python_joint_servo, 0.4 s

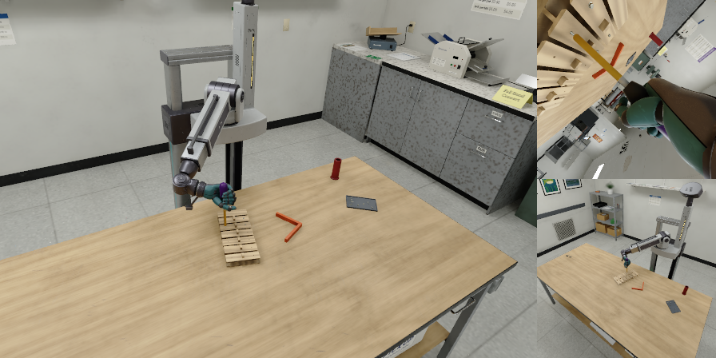R joints 45 70 77 78 -92 154, 586 -217 934, 96 25 -9, -26 95 -19, 0, tips 36 65 102, 19 31 74, 5 29 74, -8 26 68, -20 27 67. Torso joints 675. Base. Camera 1591 -749 1815, -69 47 -55, 53 85 6
arm.servo_j([0.780, 1.226, 0.077, 1.361, -1.606, 2.686])
arm.gripper.move(0.000)
arm.move_thumb(0.036, 0.065, 0.102)
arm.move_index(0.019, 0.031, 0.074)
arm.move_middle(0.005, 0.029, 0.074)
arm.move_ring(-0.008, 0.026, 0.068)
arm.move_little(-0.020, 0.027, 0.067)
torso.move(0.675)
base.move(0.000, 0.000, 0.000)

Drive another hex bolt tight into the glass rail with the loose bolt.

arm.servo_j([0.780, 1.223, 0.078, 1.357, -1.604, 2.686])
arm.move_thumb(0.035, 0.065, 0.102)
arm.move_index(0.021, 0.030, 0.069)
arm.move_ring(-0.008, 0.027, 0.063)
arm.move_little(-0.018, 0.028, 0.053)
